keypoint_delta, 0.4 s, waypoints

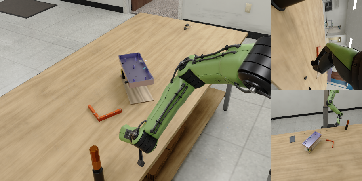R -35 839 841, 30 69 65, -91 -1 43, 2, tips 15 35 124, 16 59 125, 7 45 62, -11 43 56. Base. Camera 937, -2 58 81, 100 4 0

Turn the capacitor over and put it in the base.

R500450500495499503503499499t501507498i501493497m500500500r500500500 B500500500
